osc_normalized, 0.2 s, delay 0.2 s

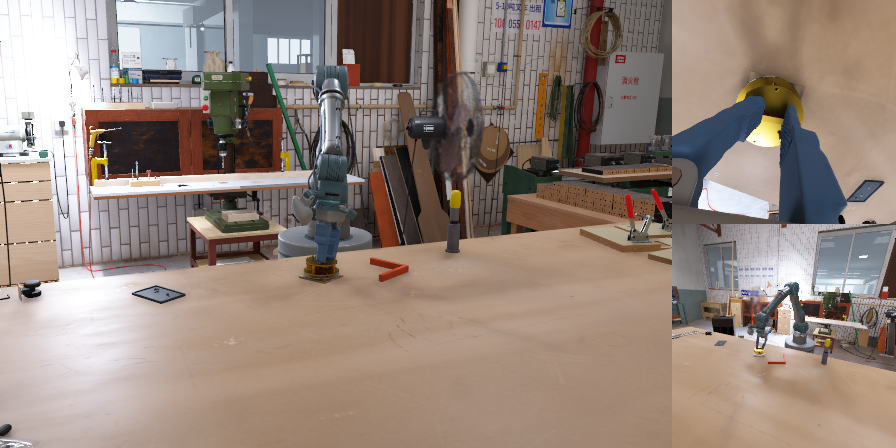R 495 -220 61, 7 -13 -99, 51 -85 15, 25. Base. Camera 2068 -883 534, -89 40 -22, 41 91 1

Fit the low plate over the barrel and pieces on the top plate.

[-0.004, -0.002, -0.001, 0.000, 0.000, 0.000, 0.64, 0.000, 0.000, 0.000]
